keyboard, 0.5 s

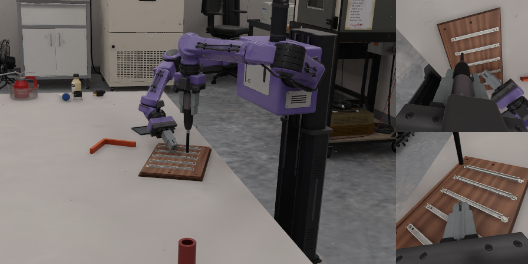R -68 620 1847, 46 51 -72, -84 0 -54, 3. L -14 458 1741, 0 100 0, -86 0 51, 32. Base. Camera 667, 1 29 96, 100 -4 0

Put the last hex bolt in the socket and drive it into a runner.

R> a24 r34 w96 k9 l5 z3 L> a36 r39 w102 x10
